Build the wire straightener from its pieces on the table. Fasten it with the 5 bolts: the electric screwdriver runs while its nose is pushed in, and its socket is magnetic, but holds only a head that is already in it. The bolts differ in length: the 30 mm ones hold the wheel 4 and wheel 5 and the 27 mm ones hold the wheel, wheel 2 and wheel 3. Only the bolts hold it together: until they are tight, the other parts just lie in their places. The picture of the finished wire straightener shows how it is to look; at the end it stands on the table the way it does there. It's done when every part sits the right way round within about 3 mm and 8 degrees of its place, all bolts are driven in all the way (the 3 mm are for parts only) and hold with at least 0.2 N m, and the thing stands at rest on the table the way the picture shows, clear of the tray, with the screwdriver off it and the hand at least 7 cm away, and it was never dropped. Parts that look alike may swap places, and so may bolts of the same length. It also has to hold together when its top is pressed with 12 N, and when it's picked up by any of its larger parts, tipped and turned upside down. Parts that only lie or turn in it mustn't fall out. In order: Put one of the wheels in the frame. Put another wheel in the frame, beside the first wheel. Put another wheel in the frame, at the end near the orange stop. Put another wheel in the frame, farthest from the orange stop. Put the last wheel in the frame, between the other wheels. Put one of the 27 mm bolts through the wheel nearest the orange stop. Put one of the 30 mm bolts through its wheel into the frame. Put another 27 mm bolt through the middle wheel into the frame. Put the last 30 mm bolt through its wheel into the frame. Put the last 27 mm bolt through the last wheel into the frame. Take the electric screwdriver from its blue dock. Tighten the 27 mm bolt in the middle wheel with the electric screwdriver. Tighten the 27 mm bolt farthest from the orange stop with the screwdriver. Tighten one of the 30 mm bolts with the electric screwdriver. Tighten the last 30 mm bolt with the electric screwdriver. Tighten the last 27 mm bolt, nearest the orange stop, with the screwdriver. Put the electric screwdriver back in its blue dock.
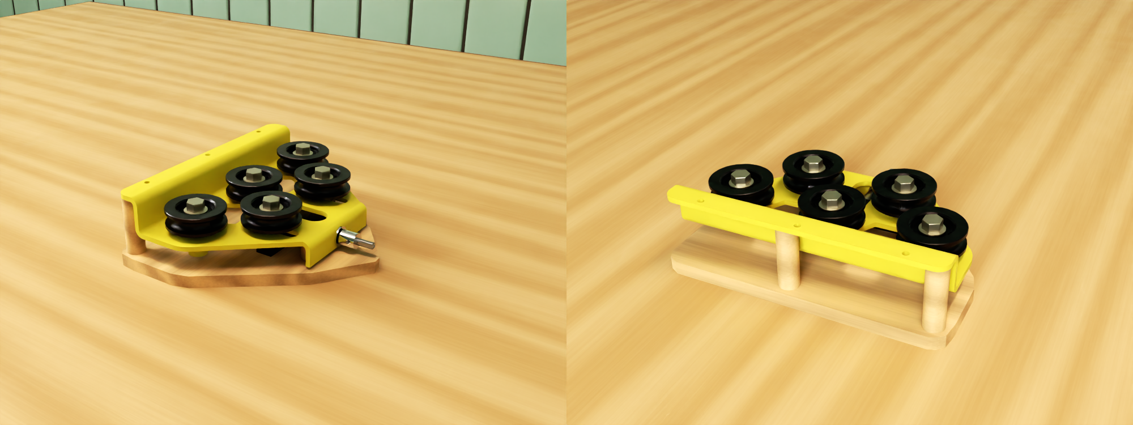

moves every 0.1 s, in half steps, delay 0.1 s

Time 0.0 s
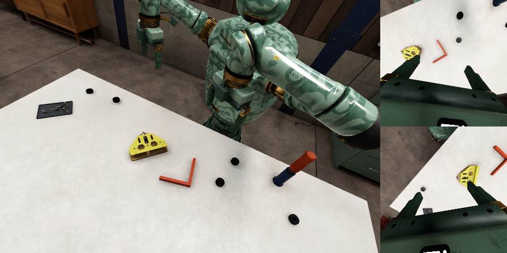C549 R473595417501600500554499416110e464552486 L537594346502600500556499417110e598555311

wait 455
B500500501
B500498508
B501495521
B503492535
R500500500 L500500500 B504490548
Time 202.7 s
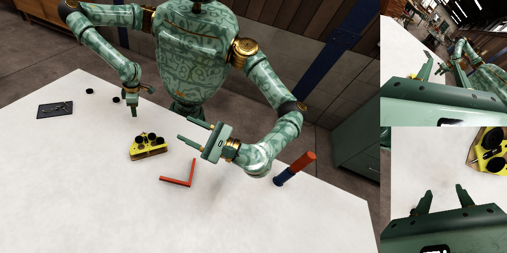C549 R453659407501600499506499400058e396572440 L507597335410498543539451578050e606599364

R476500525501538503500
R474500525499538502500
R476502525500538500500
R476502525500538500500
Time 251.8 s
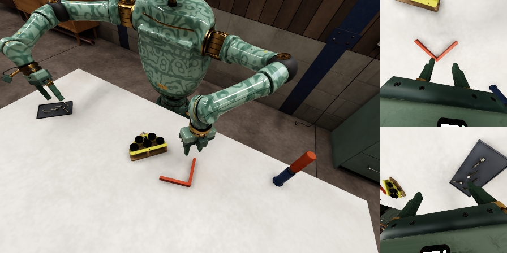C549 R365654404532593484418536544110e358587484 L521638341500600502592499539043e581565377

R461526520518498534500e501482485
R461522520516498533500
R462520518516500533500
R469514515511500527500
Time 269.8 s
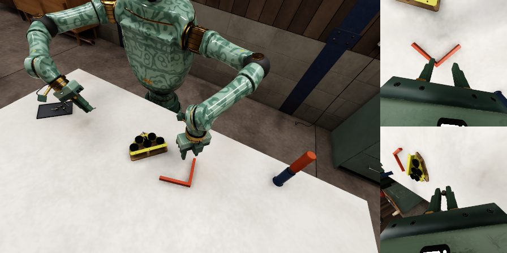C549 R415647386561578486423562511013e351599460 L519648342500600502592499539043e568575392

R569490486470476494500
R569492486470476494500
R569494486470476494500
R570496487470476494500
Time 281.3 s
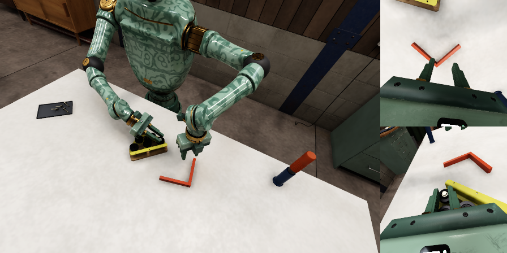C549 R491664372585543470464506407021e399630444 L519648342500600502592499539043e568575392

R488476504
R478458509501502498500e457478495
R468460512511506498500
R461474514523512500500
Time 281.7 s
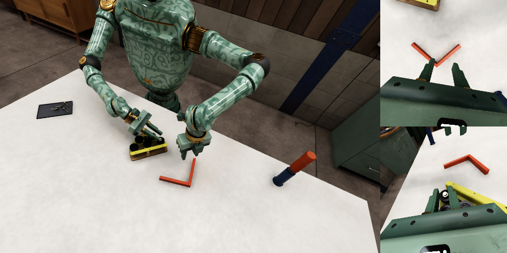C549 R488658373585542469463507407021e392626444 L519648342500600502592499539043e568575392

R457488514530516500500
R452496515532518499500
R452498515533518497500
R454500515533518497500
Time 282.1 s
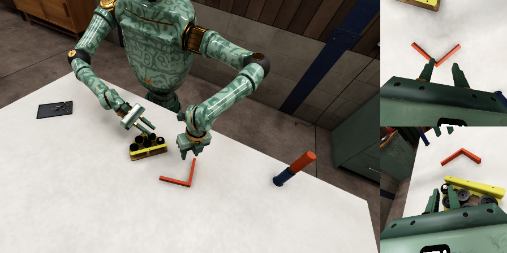C549 R478656375582549469452527416021e382621445 L519648342500600502592499539043e568575392

R455498514532518499500
R455498514532518499500
R454500515532520499500
R455500518532522499500
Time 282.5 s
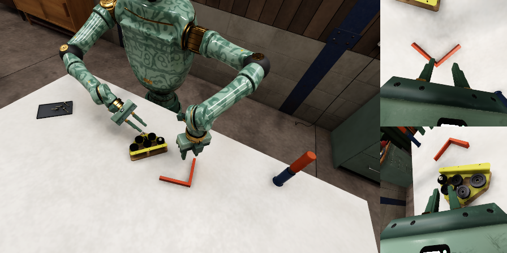C549 R468655378578554470442546433021e374618447 L519648342500600502592499539043e568575392

R455500518530522498500
R453500517530522500500
R451502519530522500500
R451502519530522498500
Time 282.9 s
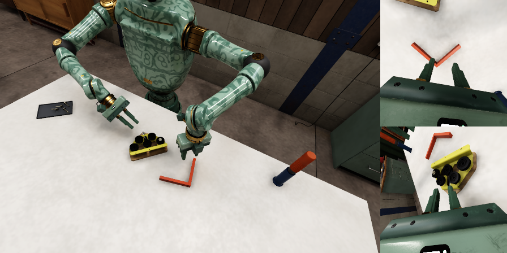C549 R458656381574561470433560456021e366614451 L519648342500600502592499539043e568575392

R451502519530522498500
R452502517530522500500
R454502515528524499500
R454502515528524499500
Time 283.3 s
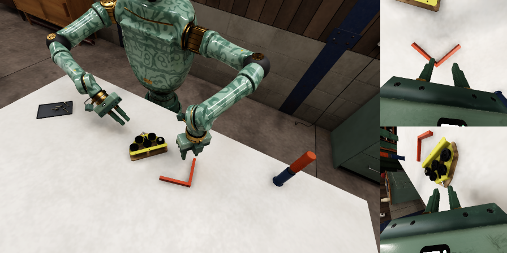C549 R448656384569566472428567482021e360611455 L519648342500600502592499539043e568575392

R455502514528526499500
R455502514528526499500
R454502515525526501500
R453502517525526501500
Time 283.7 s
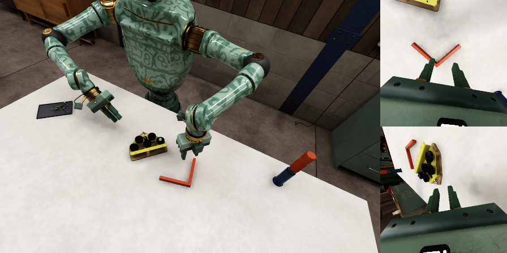C549 R437657387565571472428569510021e355609459 L519648342500600502592499539043e568575392

R453502517528526499500
R454502515528526499503
R454502515525528501500
R452502515523530500495
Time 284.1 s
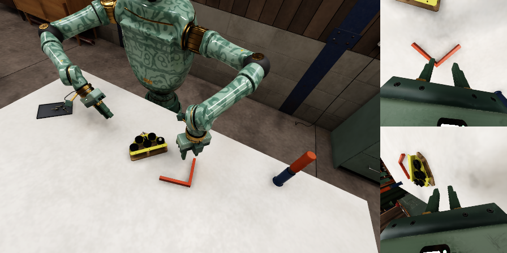C549 R427658390560576474433565537024e351606464 L519648342500600502592499539043e568575392

R452504515523530500500
R452504515523528502500
R452504515523530502500
R454504515523530500500
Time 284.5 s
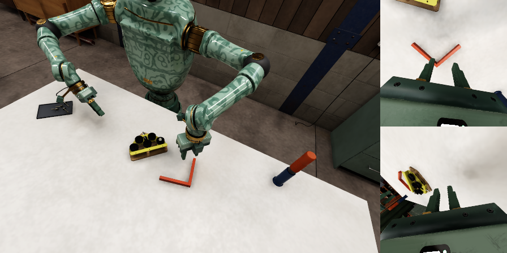C549 R417659393554581475444556561019e347604469 L519648342500600502592499539043e568575392

R453506517523530500500
R452506517523530502500
R452506517521530501500
R450506516519530500500
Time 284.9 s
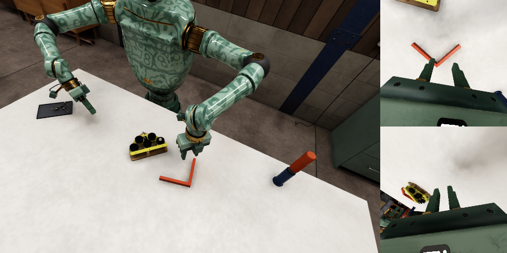C549 R406660396548585477461544581019e344602473 L519648342500600502592499539043e568575392

R452506517518532502500
R452504517518534502500
R452504517518534502500
R453506517518532502500
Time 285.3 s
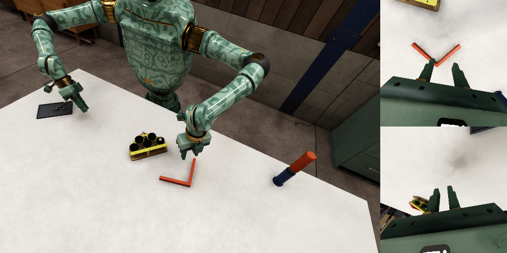C549 R395662400542588478482532593019e341600479 L519648342500600502592499539043e568575392

R454508515518532502500
R453506513519532500500
R452506515516534502500
R453506517516534503500
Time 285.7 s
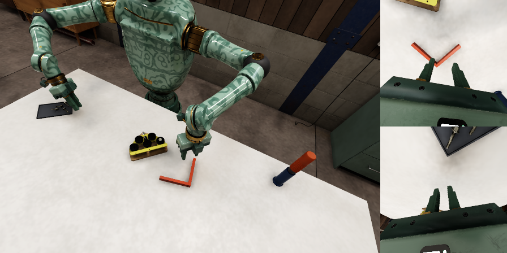C549 R385664403537591481506519598019e339599482 L519648342500600502592499539043e568575392

R452506517516534503500
R452506515514534503500
R452508515514536503500
R453508517514536503500
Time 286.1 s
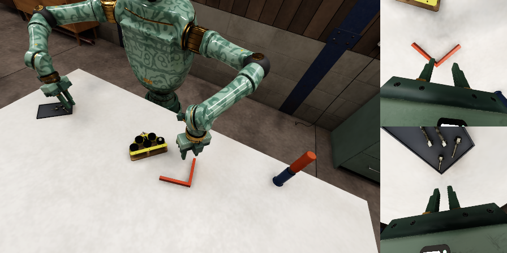C549 R374665407530594482530509595019e338598486 L519648342500600502592499539043e568575392

R453508519514534503500
R455506518512532502500
R465504515509526503500
R475504510508518503500e498490506
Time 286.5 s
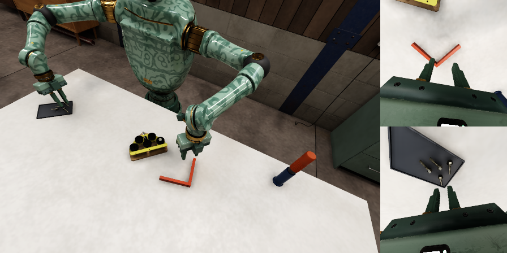C549 R364667411524596484553501585019e337597490 L519648342500600502592499539043e568575392

R488502504504510501500
hold
hold
hold
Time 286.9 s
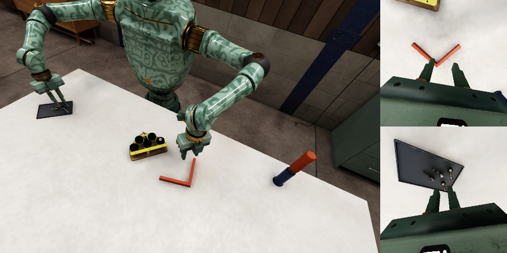C549 R362668412522596485558499581019e337596490 L519648342500600502592499539043e568574392

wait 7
R499498502
hold
R499500502
R500512500
R500528500
R501536498500502500500
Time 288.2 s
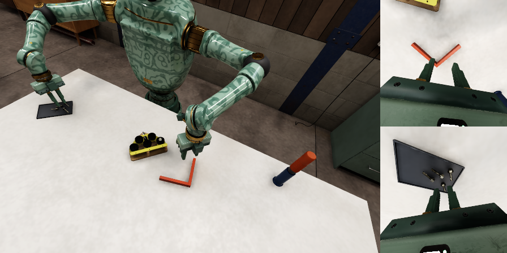C549 R362670412522596485558499581019e337598489 L519648342500600502592499539043e568574392

R501532498
R502526501
R500520500
R500512500
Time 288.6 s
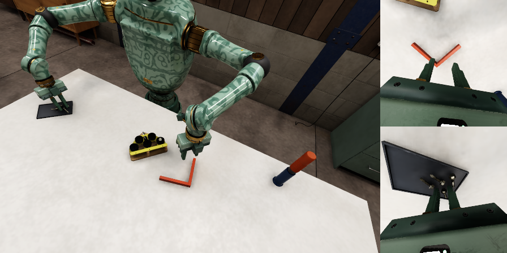C549 R362677412522596485559499581019e338601488 L519648342500600502592499539043e568574392

hold
R502500501500500500480
hold
hold
